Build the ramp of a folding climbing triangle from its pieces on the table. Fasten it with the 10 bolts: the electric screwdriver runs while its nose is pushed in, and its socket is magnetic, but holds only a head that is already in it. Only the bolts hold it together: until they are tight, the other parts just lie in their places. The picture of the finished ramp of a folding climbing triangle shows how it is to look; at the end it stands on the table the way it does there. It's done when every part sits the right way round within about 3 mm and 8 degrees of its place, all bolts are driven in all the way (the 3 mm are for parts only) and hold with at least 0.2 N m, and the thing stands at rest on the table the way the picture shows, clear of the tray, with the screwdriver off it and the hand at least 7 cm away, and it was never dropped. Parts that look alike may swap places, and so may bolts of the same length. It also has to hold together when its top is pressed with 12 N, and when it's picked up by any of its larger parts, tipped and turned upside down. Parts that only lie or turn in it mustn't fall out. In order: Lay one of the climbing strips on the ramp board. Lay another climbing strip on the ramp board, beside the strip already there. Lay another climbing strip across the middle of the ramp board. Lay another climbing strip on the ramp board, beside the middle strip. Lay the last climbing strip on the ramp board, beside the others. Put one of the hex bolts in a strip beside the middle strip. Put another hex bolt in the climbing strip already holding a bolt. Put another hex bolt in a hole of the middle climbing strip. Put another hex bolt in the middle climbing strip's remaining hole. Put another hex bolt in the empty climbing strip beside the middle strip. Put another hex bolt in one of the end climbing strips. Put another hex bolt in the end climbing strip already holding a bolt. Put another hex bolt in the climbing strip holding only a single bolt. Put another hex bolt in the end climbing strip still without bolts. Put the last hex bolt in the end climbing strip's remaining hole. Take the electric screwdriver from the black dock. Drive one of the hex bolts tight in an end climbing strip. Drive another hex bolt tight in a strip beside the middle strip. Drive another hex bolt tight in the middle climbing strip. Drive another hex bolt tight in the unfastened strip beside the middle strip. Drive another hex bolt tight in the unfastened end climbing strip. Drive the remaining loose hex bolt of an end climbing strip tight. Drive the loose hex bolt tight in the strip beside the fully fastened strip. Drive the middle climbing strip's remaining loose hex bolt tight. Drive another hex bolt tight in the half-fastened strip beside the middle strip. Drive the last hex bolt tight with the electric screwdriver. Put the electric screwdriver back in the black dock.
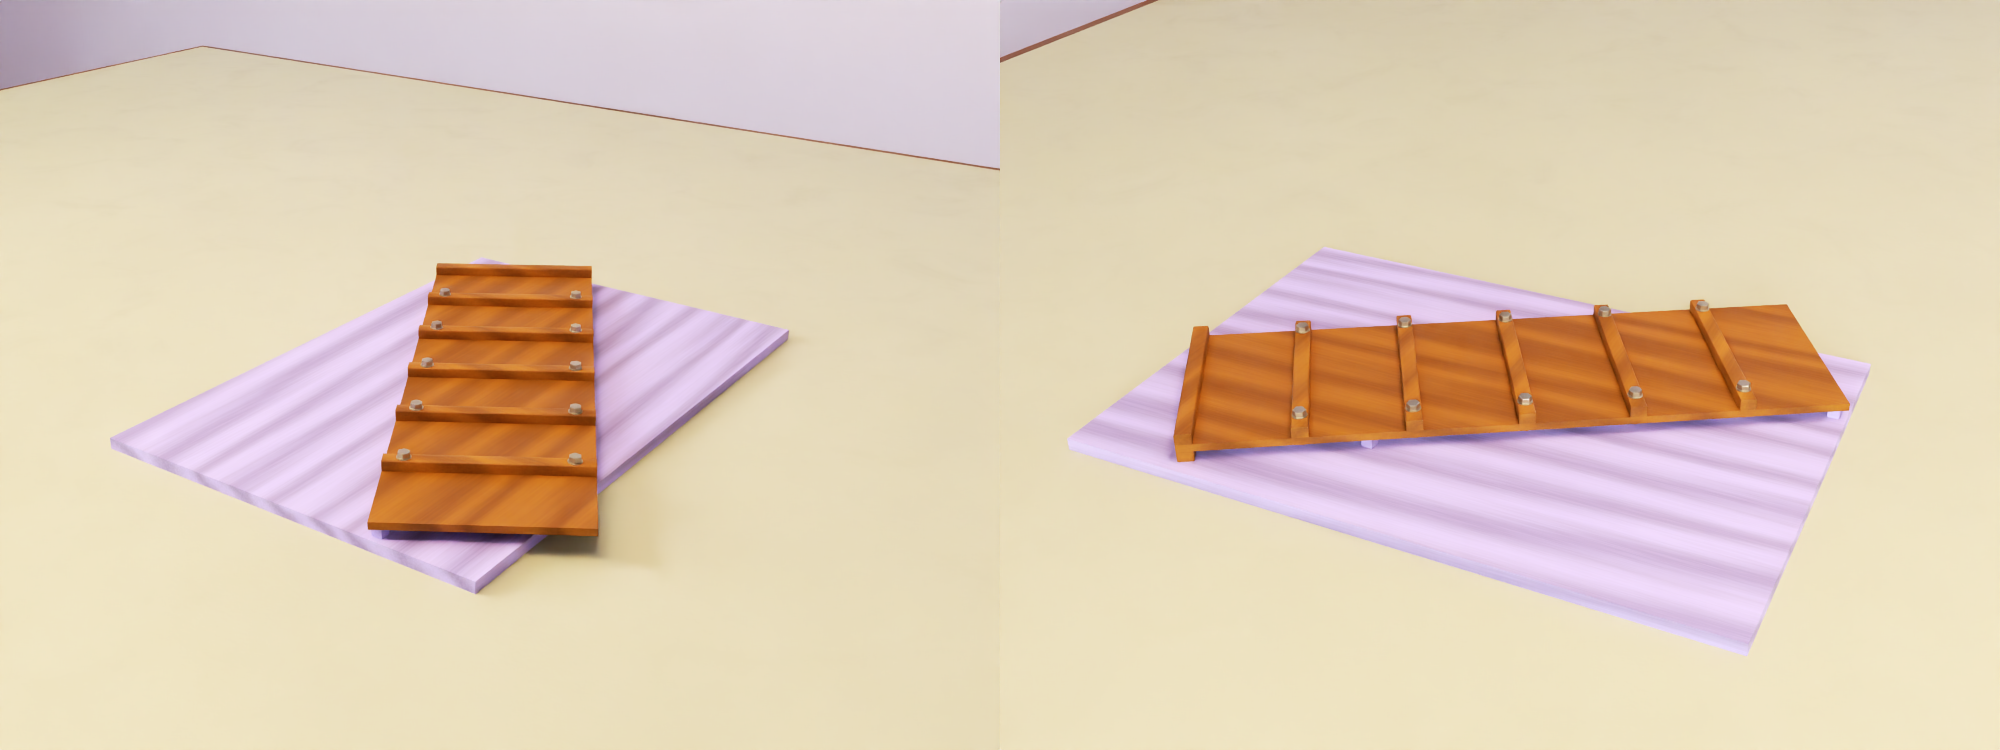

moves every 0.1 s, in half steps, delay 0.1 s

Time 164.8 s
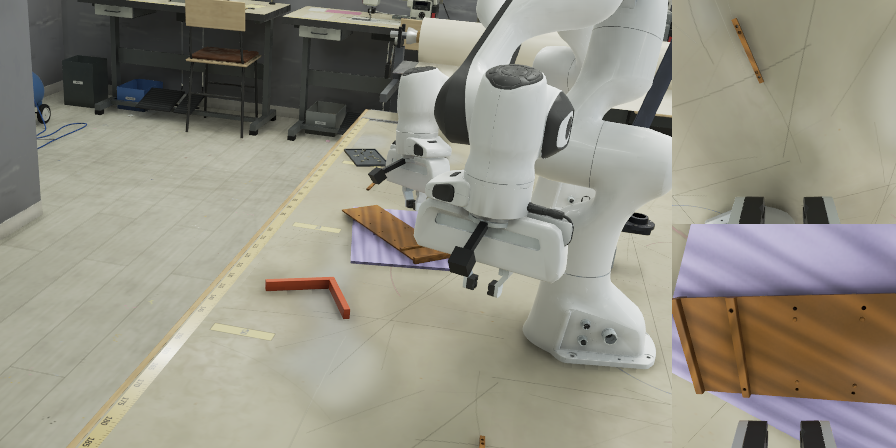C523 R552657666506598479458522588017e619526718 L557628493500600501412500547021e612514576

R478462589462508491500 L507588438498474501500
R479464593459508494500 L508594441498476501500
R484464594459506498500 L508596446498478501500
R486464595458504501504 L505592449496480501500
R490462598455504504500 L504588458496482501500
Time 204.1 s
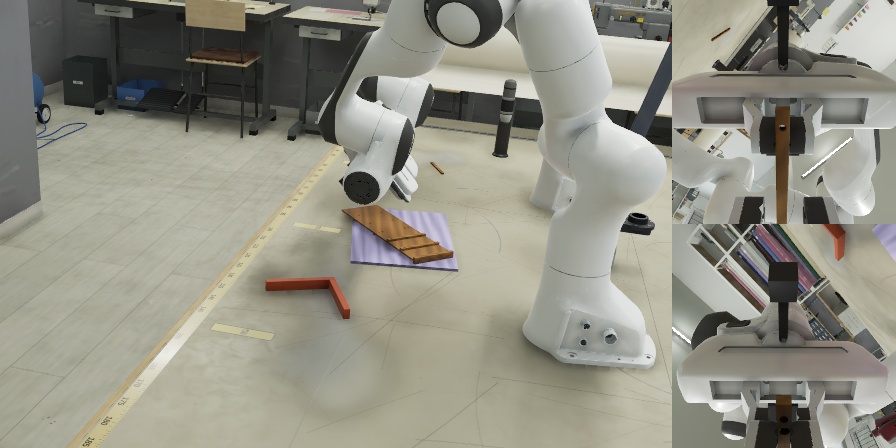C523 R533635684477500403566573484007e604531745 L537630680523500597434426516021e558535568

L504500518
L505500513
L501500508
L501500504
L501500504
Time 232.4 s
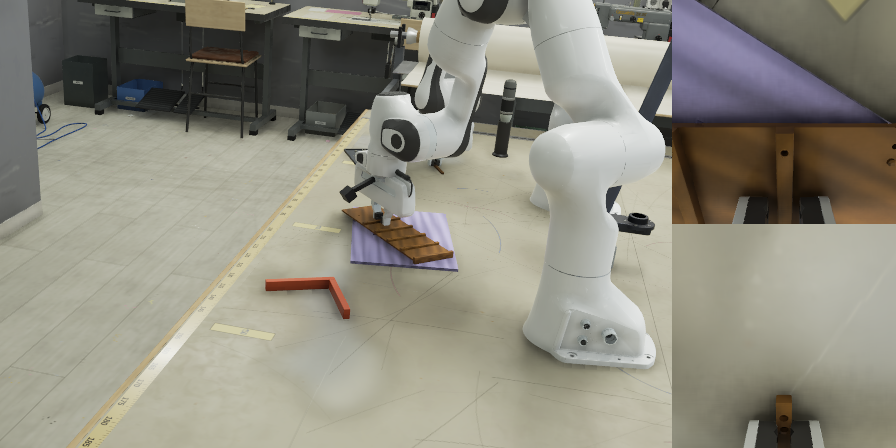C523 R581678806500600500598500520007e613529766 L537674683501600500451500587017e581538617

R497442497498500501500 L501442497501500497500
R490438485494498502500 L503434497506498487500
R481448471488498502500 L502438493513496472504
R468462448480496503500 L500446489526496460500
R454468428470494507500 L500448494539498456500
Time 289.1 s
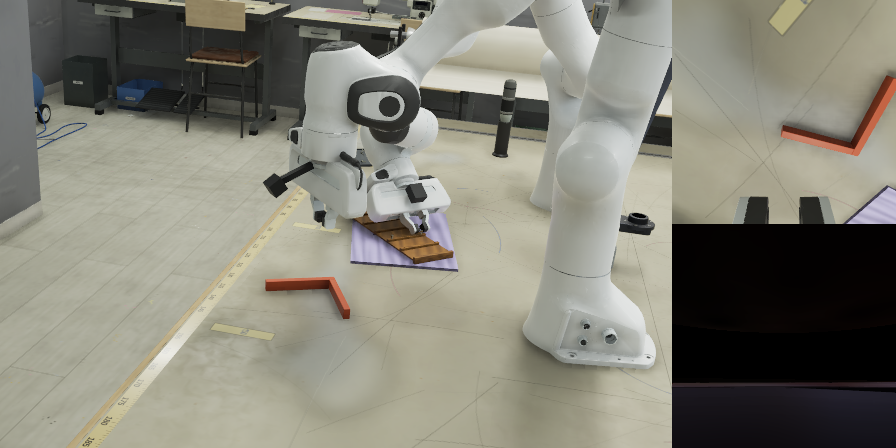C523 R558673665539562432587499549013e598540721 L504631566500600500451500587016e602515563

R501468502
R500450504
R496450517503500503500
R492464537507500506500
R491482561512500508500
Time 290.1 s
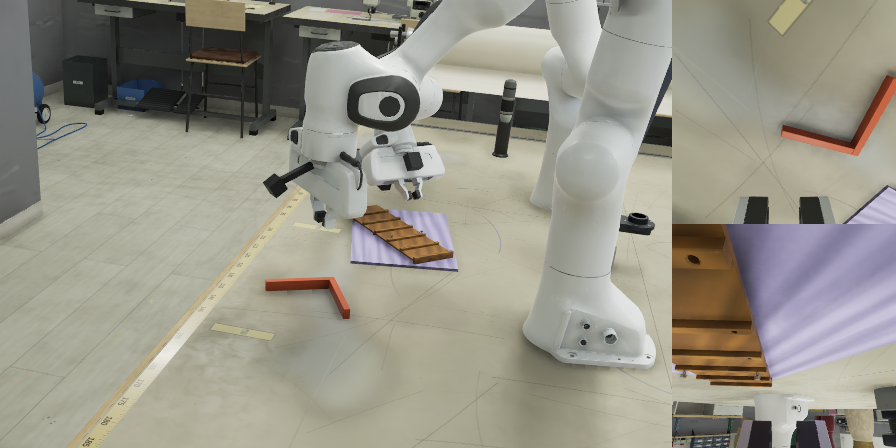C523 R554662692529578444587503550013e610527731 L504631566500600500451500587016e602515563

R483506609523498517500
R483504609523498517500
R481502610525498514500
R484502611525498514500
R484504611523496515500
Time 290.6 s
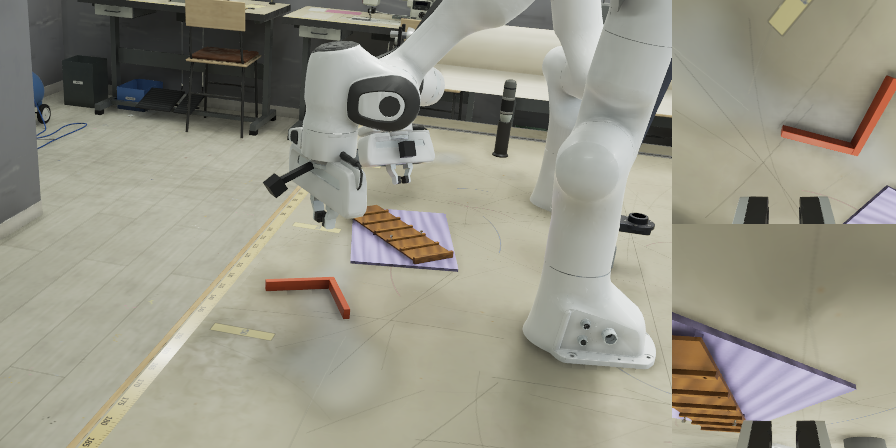C523 R549663721518591462585504552013e614525736 L504631566500600500451500587016e602515563

R484504611523496515500
R482504611525498514500
R480504612525498516500e494502507
R480504612525498516500
R481506610525498514500
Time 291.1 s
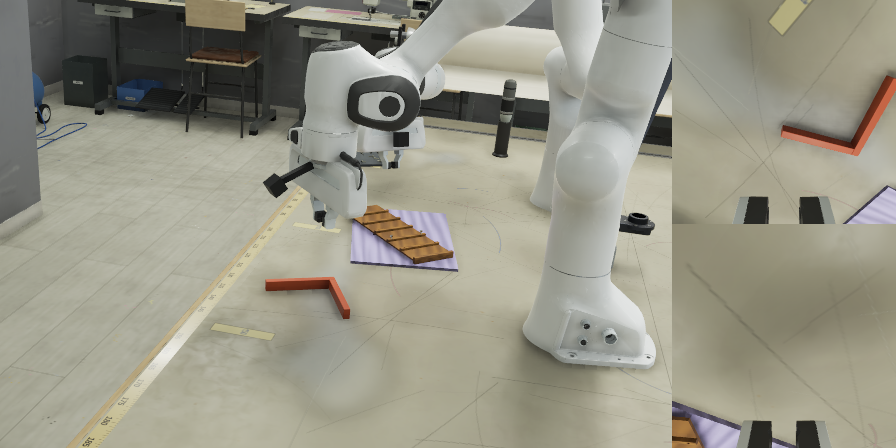C523 R545664751506598482583505555013e613525740 L504631566500600500451500587016e602515563

R479506610525498514500
R479506610525498514500
R482504611523498517500
R482502611523498517500
R482502611525498514500
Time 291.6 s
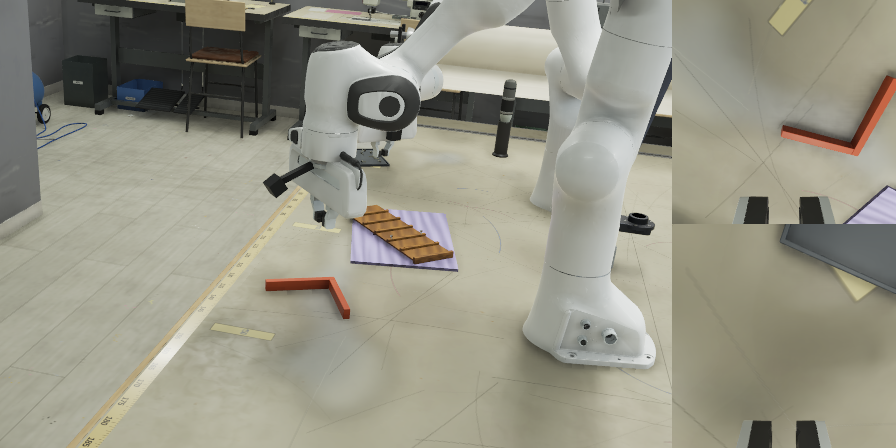C523 R540665780493600502582505558013e607528744 L504631566500600500451500587016e602515563

R481504610525498514500
R482506611525498514500
R483504615525498514500
R483502613525498514500
R482502607525498514500
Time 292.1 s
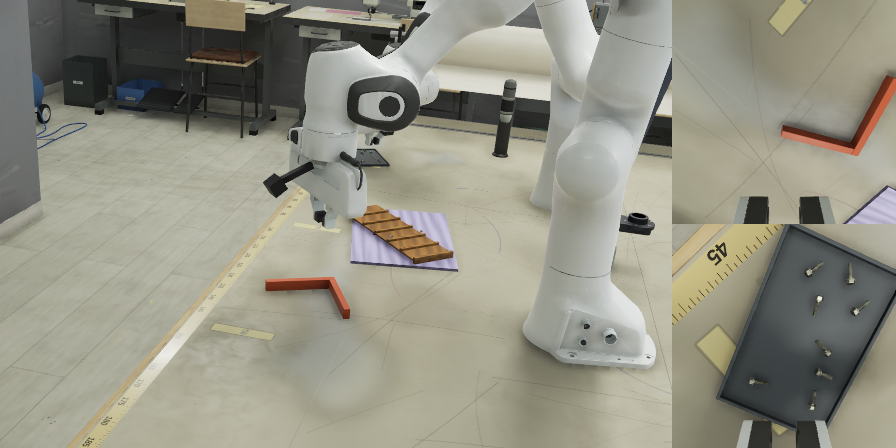C523 R535665809480595522580502560013e600535754 L504631566500600500451500587016e602515563

R484508589519498512500
R487518569514500510500
R491526544511500507500
R494534519
R496534506503500503500
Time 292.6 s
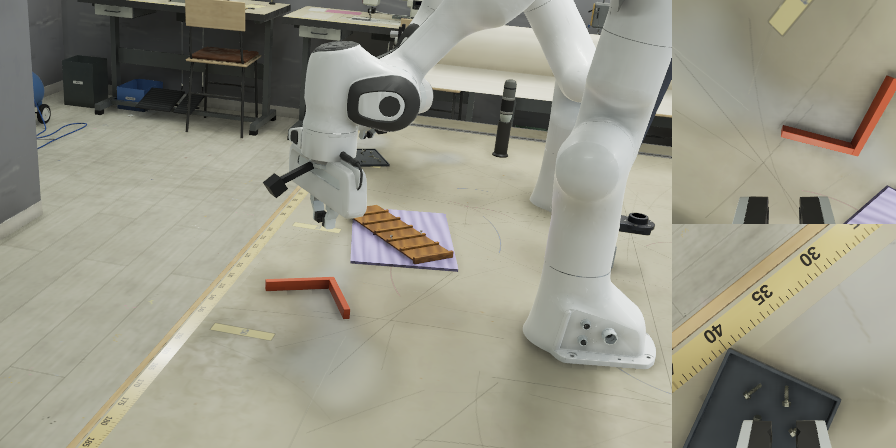C523 R532669828473590535579500561013e594544764 L504631566500600500451500587016e602515563

R498528501
R498518501
R498506501
hold
hold
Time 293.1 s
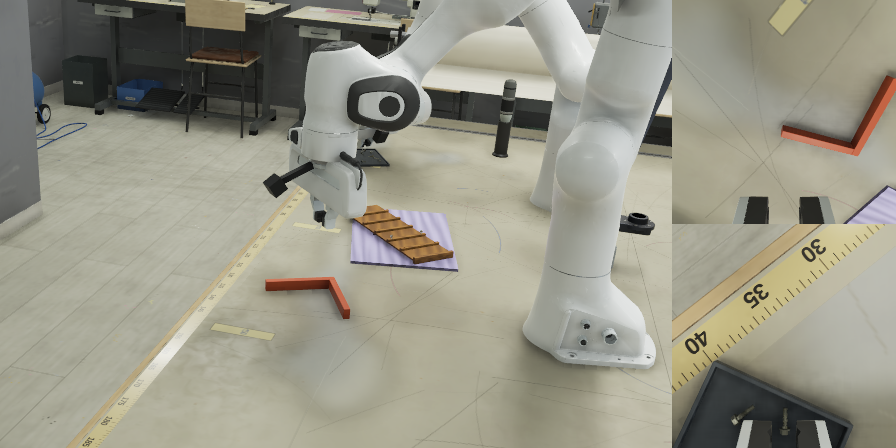C523 R532674828472589536579500561013e592547766 L504631566500600500451500587016e602515563

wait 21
R500502500
R500506500
R500508500
R500508500
R500506500
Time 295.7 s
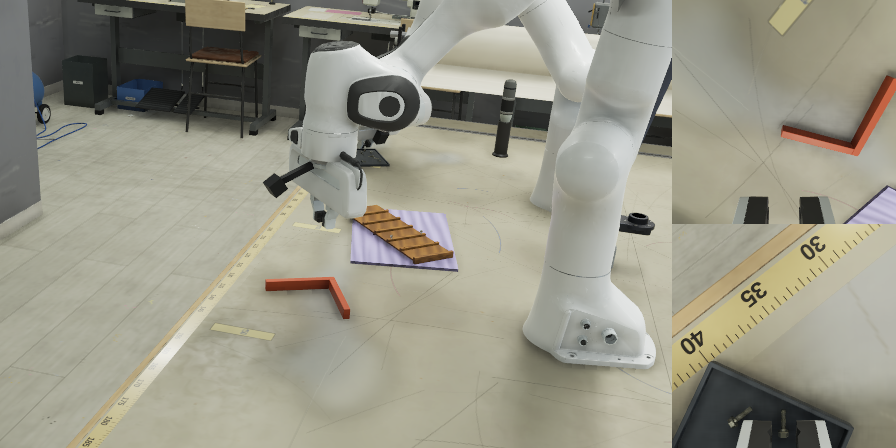C523 R532675828472589536579500561013e592548767 L504631566500600500451500587016e602515563

R502506499
R500504500
R499504498
R499506498
R500506500
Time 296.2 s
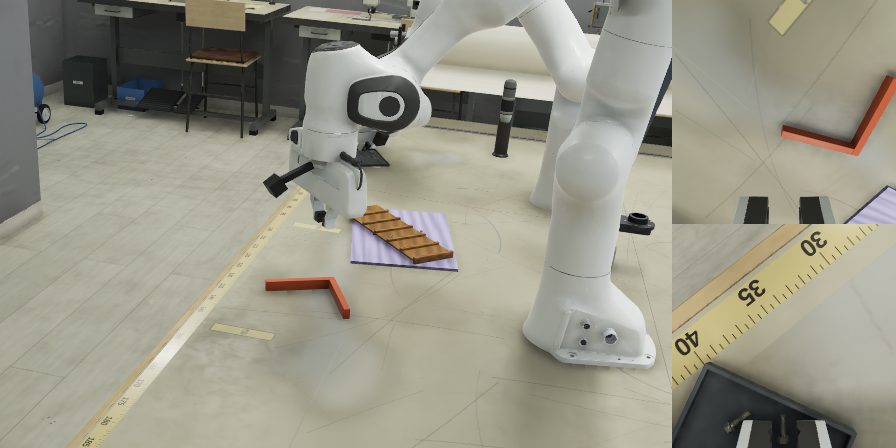C523 R532677828472589536579500561013e591549767 L504631566500600500451500587016e602515563

R501504502
R500502500
hold
R500502500500500500487
hold
hold
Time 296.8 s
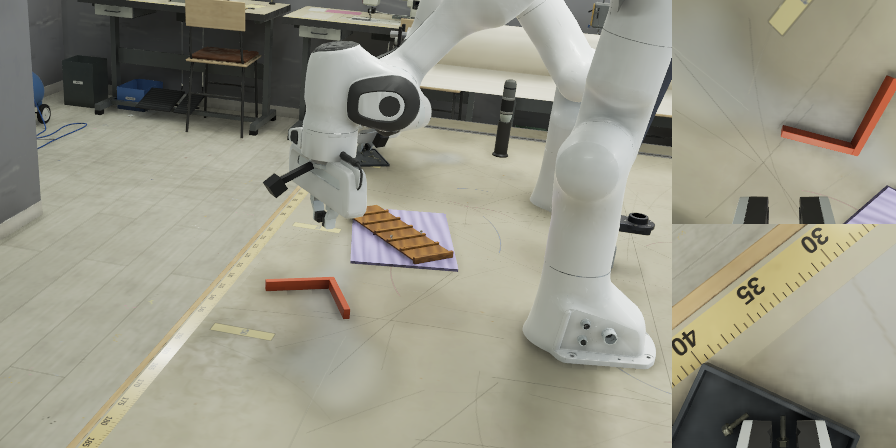C523 R532677828472589536579500561012e591549767 L504631566500600500451500587016e602515563

hold
hold
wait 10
R500494500
R500482500
R499462498
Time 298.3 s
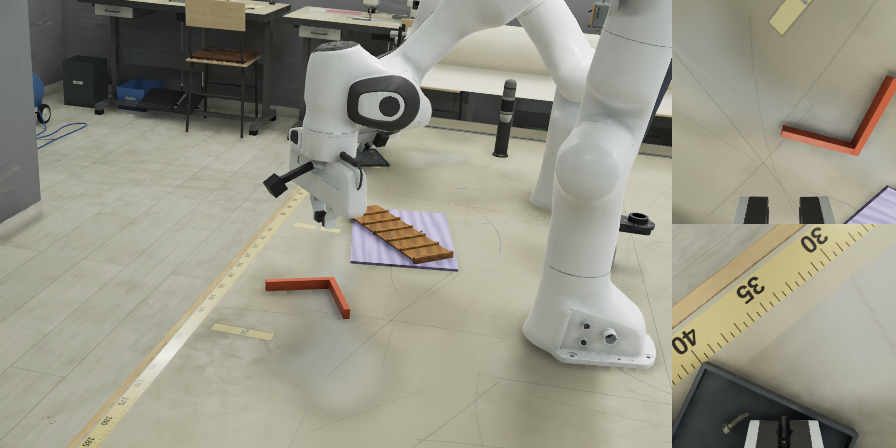C523 R532676828472589536579500561006e592548767 L504631566500600500451500587016e602515563

R499446492497500499500
R499446479495500498500
R500464460492500495500
R503482433486502490500
R503492411481502488500
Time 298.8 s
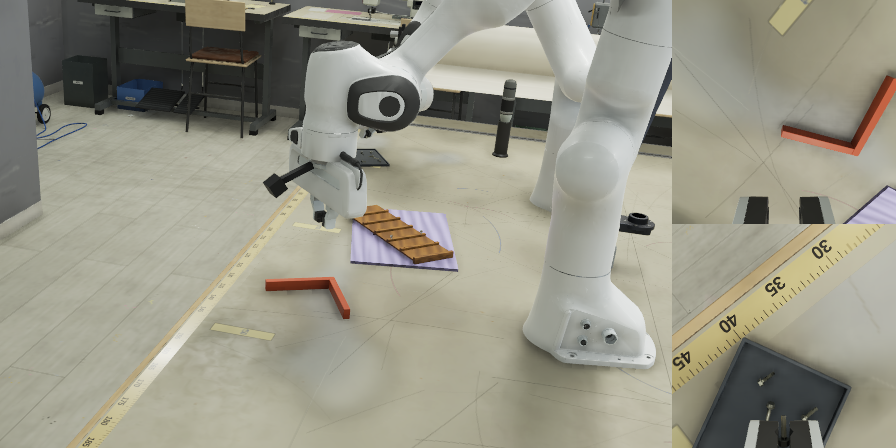C523 R532666819475592530579502561006e597538758 L504631566500600500451500587016e602515563

R502496397478502487500
R504500390477502485500
R503500388477502485500
R502500390477502483500
R504498390475502484500
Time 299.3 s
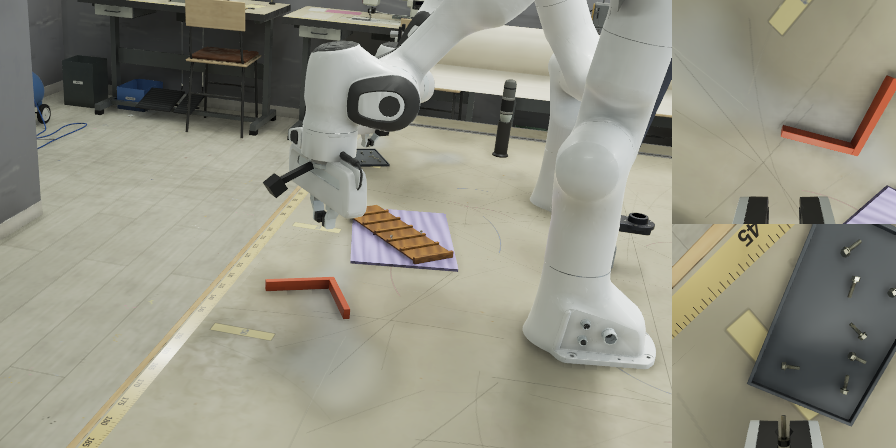C523 R533665791487599511581504558006e603532745 L504631566500600500451500587016e602515563

R505496387475502484500
R505496387475502486500
R502496386477502485500e514490475
R501498389477502485500
R499498389475502484500
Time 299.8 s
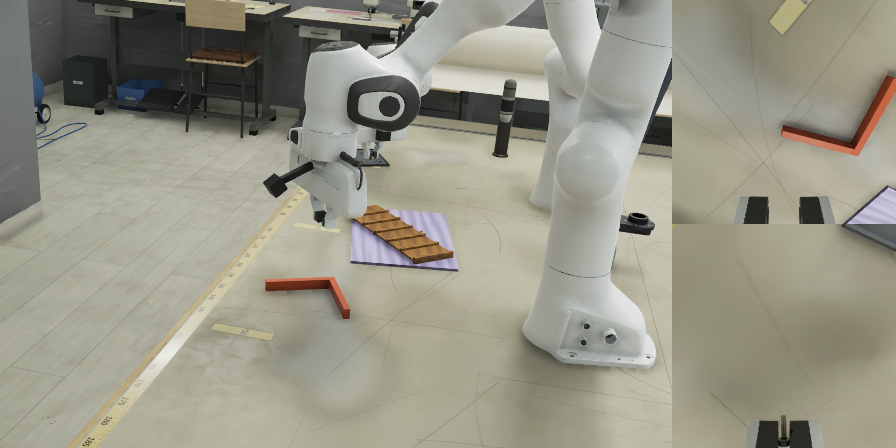C523 R534664761501600490583505556006e607529739 L504631566500600500451500587016e602515563

R502500390475502484500
R501498389475502486500
R500496387475502486500
R499496387475502484500
R498496386477502483500
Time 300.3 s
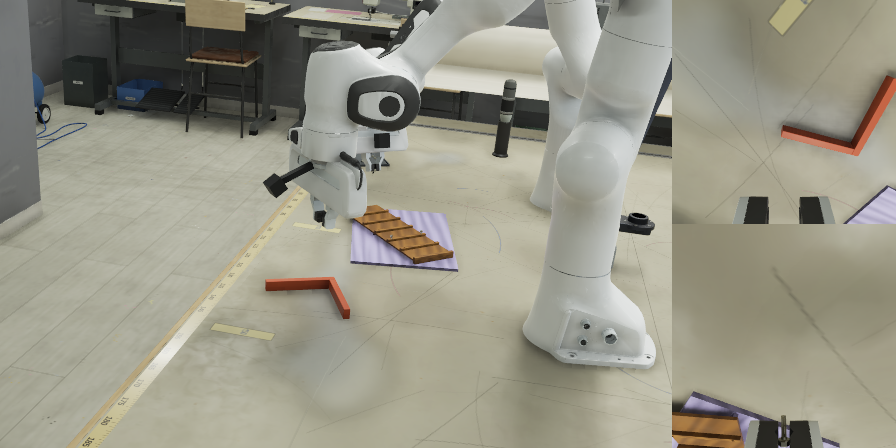C523 R534664732514594469585505553006e607529735 L504631566500600500451500587016e602515563

R497498388477502485500
R497498388475502486500
R499500387475502484500
R500498387475502484500
R504502390477502483500
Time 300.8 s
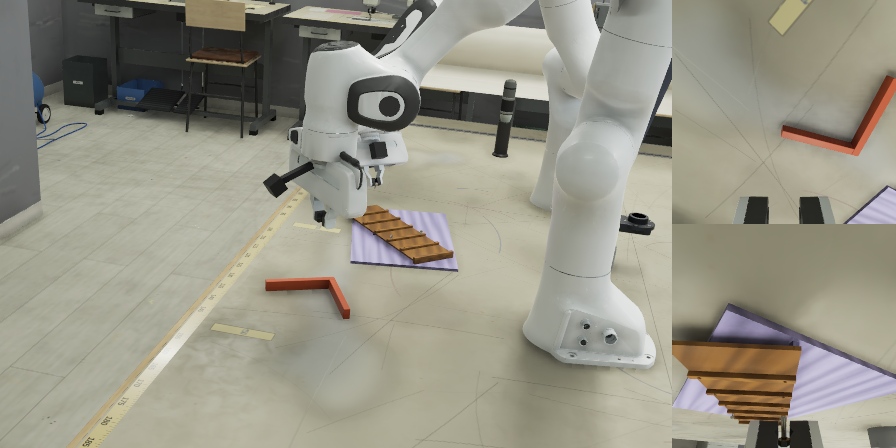C523 R534663702527583451586503551006e602534731 L504631566500600500451500587016e602515563

R502500392477502485500e476526477
R504500390477502485500
R501498393477502485500
R500502402478502487500
R497510424481502490500
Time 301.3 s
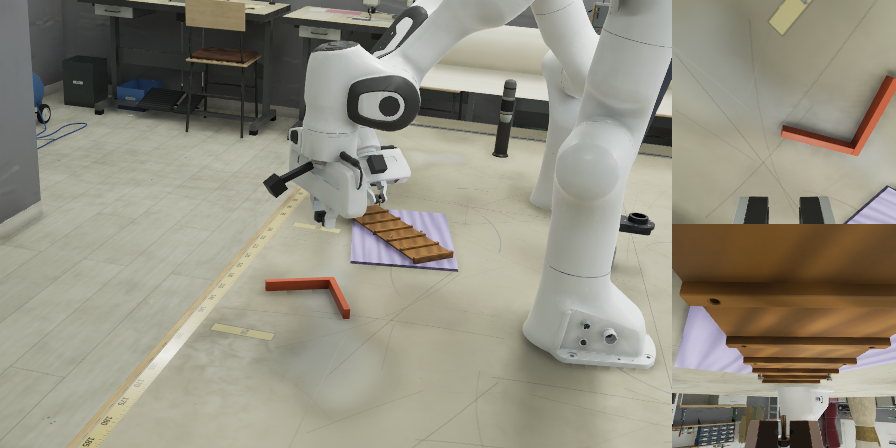C523 R535663674537568436587500550006e596541725 L504631566500600500451500587016e602515563

R497520448488502492500
R498530473494502496500
R500536487
R499532498498502501500
R500522500
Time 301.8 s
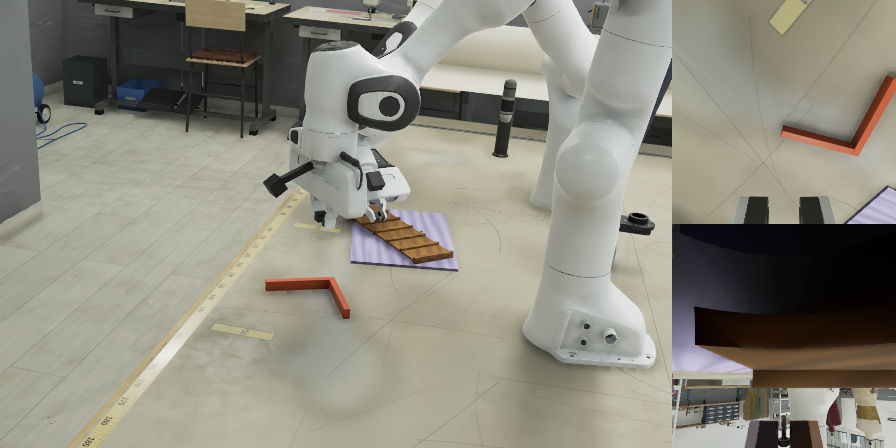C523 R535670667539562432587499549006e591548723 L504631566500600500451500587016e602515563

hold
R500504500
hold
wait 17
R500502500
R500504500
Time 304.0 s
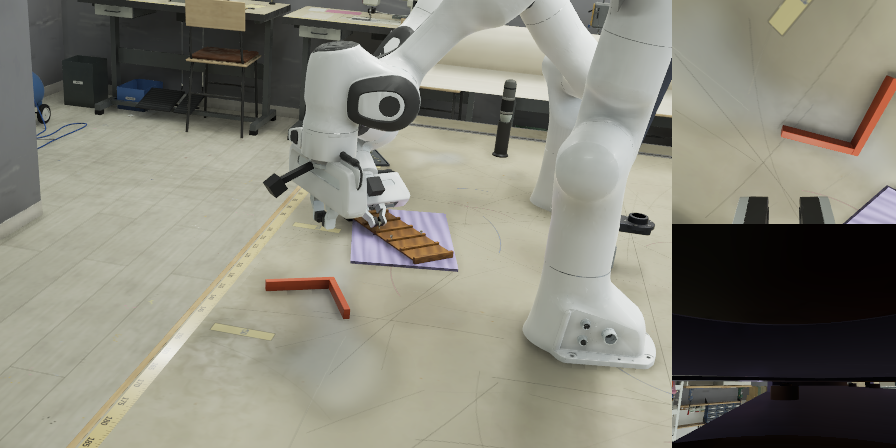C523 R535671667538562432587500549006e590548723 L504631566500600500451500587016e602515563

R500504500
R500504500
hold
R500502500
hold
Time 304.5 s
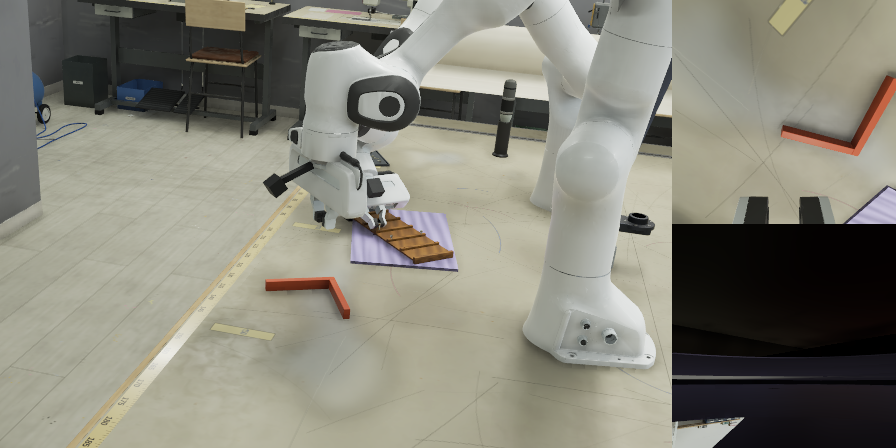C523 R535672667538562432587500548006e590549723 L504631566500600500451500587016e602515563

R500502500
hold
hold
hold
R501502502
R500504500
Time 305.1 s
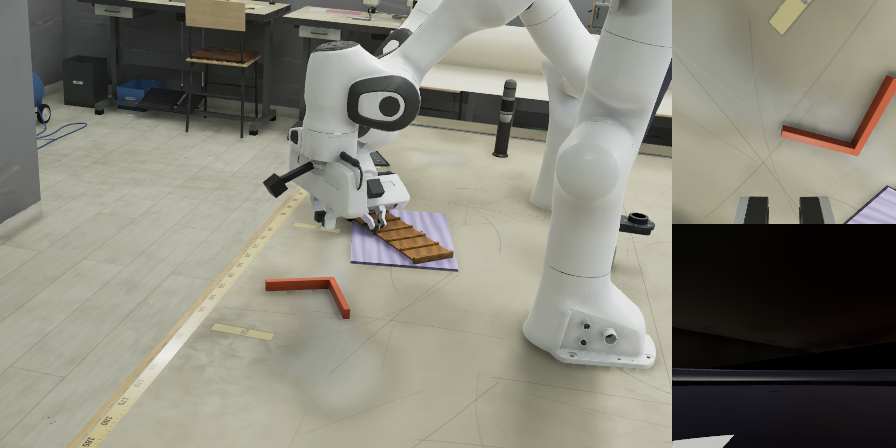C523 R535673667538562432587500549006e590549723 L504631566500600500451500587016e602515563

R500504500
hold
hold
hold
hold
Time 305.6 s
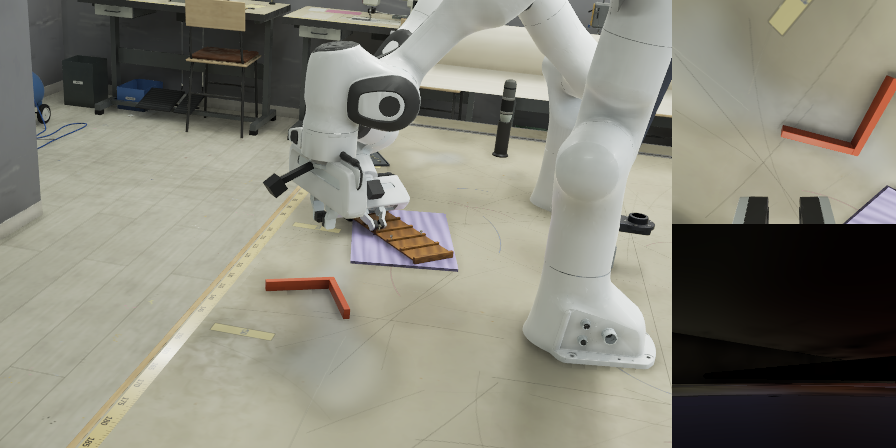C523 R535673667538562432587500549006e589549723 L504631566500600500451500587016e602515563

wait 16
R500500500500500500514
R500500500500500500507
hold
hold
hold
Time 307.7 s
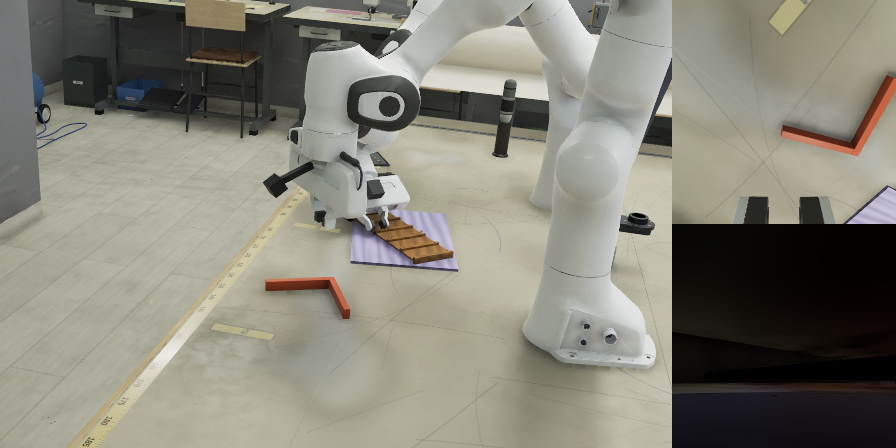C523 R535673667538562432587500549020e589549723 L504631566500600500451500587016e602515563

hold
hold
hold
hold
R500492500
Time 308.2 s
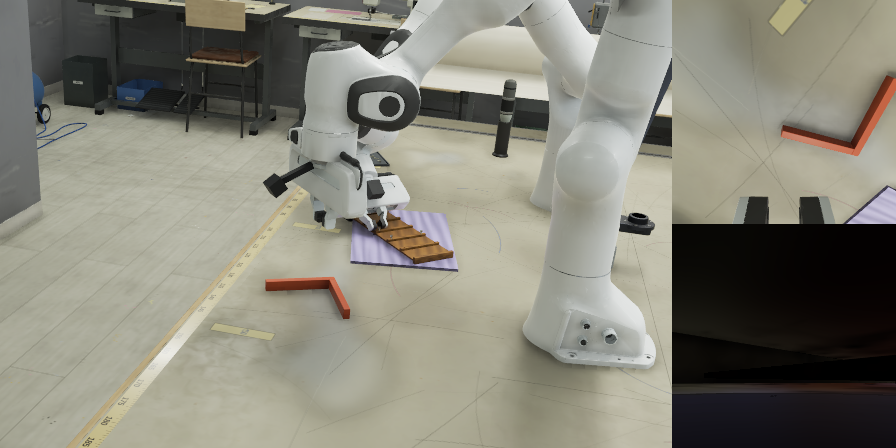C523 R535673667538562432587500549013e589549723 L504631566500600500451500587016e602515563

R500480500
R500462504
R499452509499496503500
R497456527495490510500
R498472546494484517500
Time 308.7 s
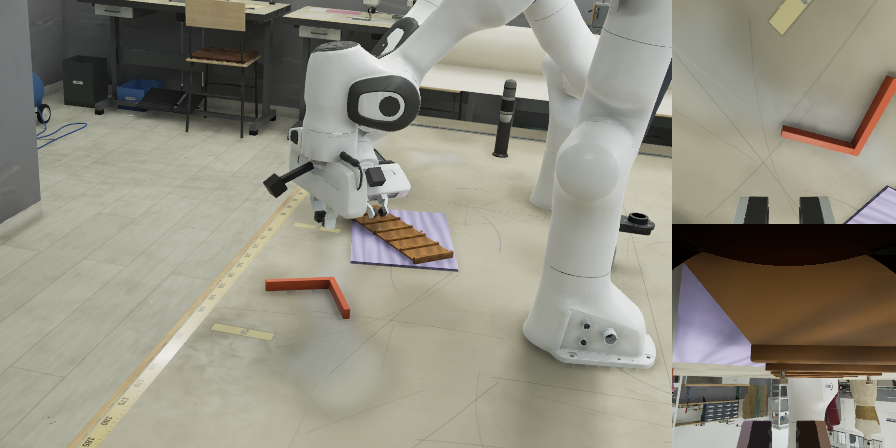C523 R535664669538563432586504551013e594543726 L504631566500600500451500587016e602515563

R498488569491476527500
R498496582488468537500
R498502597486464542500
R499504601486462542500e507486530
R500504603488460541500
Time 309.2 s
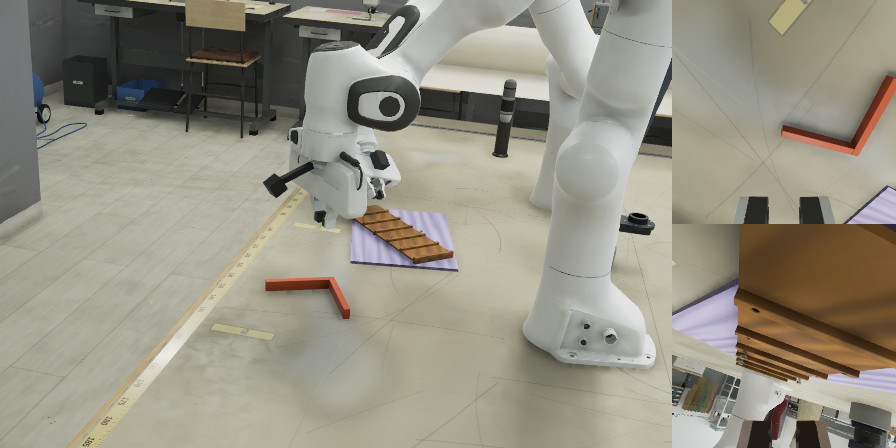C523 R535663692535567435561536570013e596539734 L504631566500600500451500587016e602515563

R497502601488460541500
R496502604488460541500
R495500602488458541500
R495500602489458538500
R495502602489458538500
